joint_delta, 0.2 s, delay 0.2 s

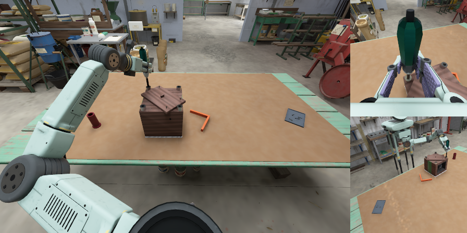R joints -71 87 62 98 95 57 -6, 872 149 312, 83 -31 -47, -35 -94 0, 28. Torso joints 600. Base. Head 0 43. Camera 238 0 576, 73 0 -68, 0 -100 0

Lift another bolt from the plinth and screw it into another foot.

R509522487481482518502472 B500500500
